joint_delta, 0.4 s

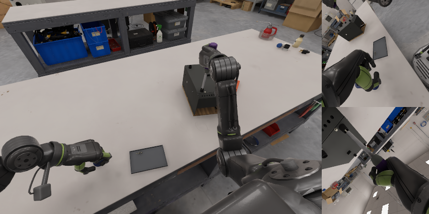R joints 24 21 17 118 -3 -73 -85, 516 -506 306, 38 -92 -10, 88 39 -27, 0, tips 35 64 103, 20 39 66, 6 37 67, -9 32 64, -23 35 64. L joints 53 45 -66 116 80 -61 -23, 376 62 94, 0 -4 -100, -10 99 -4, 6, tips 18 -32 107, 18 -62 108, 7 -44 74, -10 -40 66, -21 -39 60. Torso joints 396. Base. Head -26 46. Camera 95 -36 606, 62 -31 -72, -44 -90 0

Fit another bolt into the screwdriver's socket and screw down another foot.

R497499502499502501501500t499501500i501508491m500509490r498510487l500506482 L500500500500500500500501t500500500i500500500m500500500r500500500l500500499 B500500500 E501500
